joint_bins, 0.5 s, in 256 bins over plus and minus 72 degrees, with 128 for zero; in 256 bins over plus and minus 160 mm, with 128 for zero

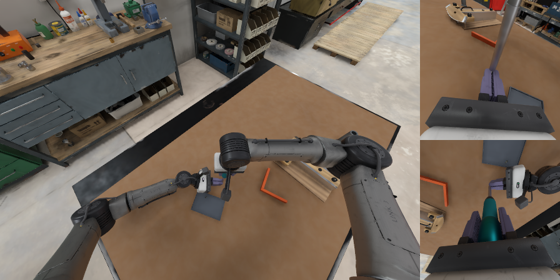R joints 76 29 -84 123 78 -96 93, 390 -61 262, 3 1 -100, -1 100 1, 34. L joints 33 30 -75 95 -63 25 -83, 390 -45 75, 0 -96 -27, -100 0 0, 2. Torso joints 391. Base. Head 0 60. Camera 227 0 763, 50 0 -87, 0 -100 0

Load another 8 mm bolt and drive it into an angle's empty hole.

129 128 129 128 129 127 128 0 128 128 128 128 128 128 128 0 128 128 128 128 128 128
